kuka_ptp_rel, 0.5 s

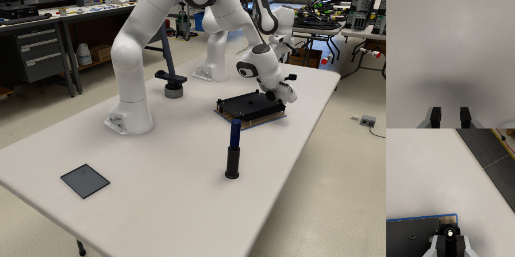R joints 42 37 6 115 54 -2 -68, 556 68 836, 32 36 -88, 84 -53 9, 13. L joints -5 -6 -19 162 -5 24 -38, 401 501 891, 0 1 -100, -34 -94 -1, 24. Camera 842 -1113 1375, -47 72 -51, 84 54 -1

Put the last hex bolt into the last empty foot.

R: PTP_REL {A1 7.20, A2 -5.27, A3 -9.12, A4 2.13, A5 -0.41, A6 5.47, A7 3.56}
